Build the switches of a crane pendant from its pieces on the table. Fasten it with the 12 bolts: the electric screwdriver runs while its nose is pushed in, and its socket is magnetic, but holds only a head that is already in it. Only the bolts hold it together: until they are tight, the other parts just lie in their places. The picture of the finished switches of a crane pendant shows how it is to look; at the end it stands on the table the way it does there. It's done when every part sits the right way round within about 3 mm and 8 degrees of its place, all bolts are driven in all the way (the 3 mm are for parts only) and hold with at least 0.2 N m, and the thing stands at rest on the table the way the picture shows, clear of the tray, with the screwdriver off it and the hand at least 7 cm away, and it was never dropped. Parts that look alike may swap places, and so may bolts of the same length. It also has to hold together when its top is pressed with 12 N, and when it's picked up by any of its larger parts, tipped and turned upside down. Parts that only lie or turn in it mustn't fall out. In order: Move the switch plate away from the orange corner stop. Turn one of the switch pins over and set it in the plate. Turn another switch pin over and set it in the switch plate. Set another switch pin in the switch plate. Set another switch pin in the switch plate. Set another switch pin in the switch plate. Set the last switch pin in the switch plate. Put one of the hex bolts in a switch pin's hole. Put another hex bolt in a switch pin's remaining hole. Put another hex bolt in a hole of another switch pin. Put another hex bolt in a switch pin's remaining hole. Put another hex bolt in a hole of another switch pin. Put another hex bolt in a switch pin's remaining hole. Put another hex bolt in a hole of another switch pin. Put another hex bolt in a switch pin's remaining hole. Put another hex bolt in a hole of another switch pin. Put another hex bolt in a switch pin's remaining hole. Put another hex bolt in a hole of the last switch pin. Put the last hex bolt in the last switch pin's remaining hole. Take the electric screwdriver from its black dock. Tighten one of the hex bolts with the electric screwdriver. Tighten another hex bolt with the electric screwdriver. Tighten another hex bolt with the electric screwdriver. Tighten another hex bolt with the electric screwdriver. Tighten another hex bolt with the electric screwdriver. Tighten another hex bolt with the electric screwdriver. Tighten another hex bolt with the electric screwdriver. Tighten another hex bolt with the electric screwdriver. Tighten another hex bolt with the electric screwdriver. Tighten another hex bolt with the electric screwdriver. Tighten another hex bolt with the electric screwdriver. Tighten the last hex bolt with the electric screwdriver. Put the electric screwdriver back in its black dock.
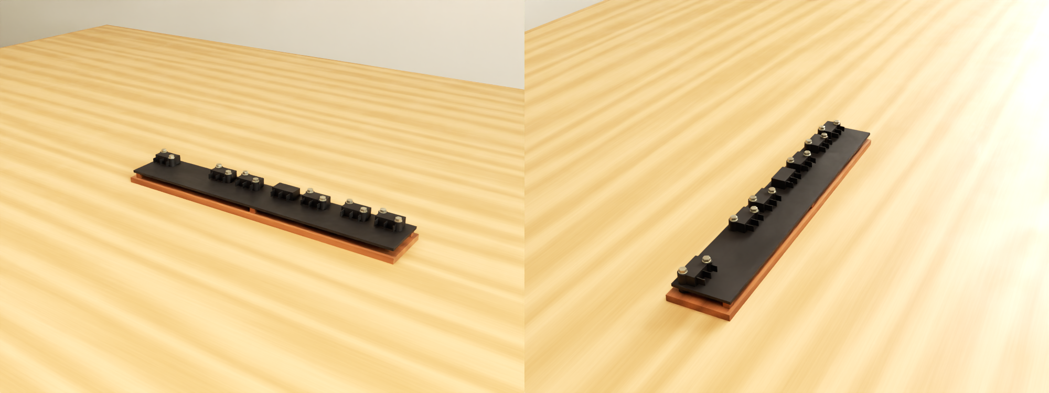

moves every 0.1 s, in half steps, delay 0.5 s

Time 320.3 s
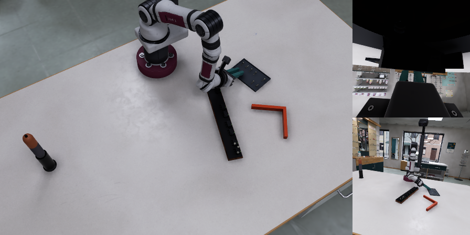C559 R562791480564547561432497574013

hold
R500500500500500500497
hold
hold
hold
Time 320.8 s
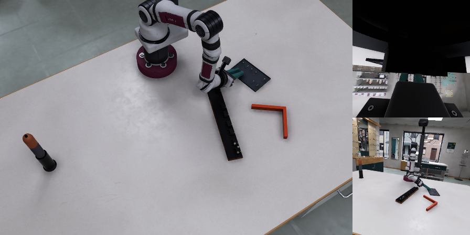C559 R562791480564547561432497574010

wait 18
R500498500
R499490496
R498482490
R497474476498496502500
R496468462495492505500
R493468442490486508500
